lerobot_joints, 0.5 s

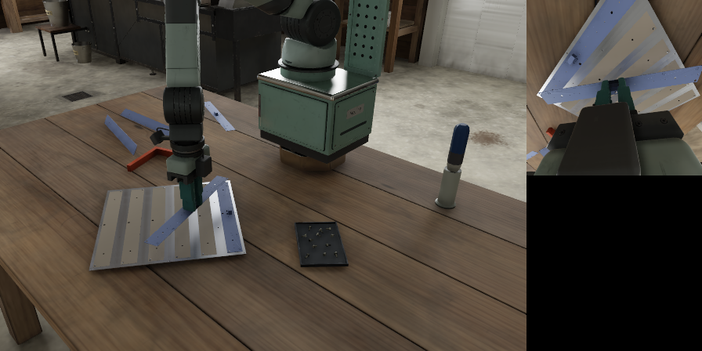R joints 12 56 27 105 -47 31 -63, 466 40 69, 0 0 -100, 94 34 0, 17. Camera 975 748 609, -63 -61 -48, -70 72 0
{"j1.pos": 11.7, "j2.pos": 56.0, "j3.pos": 27.1, "j4.pos": 105.1, "j5.pos": -47.2, "j6.pos": 31.1, "j7.pos": -63.1, "grip.pos": 18}

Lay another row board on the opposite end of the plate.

{"j1.pos": 24.2, "j2.pos": 65.0, "j3.pos": 35.4, "j4.pos": 87.3, "j5.pos": -49.3, "j6.pos": 44.0, "j7.pos": -98.9, "grip.pos": 0}
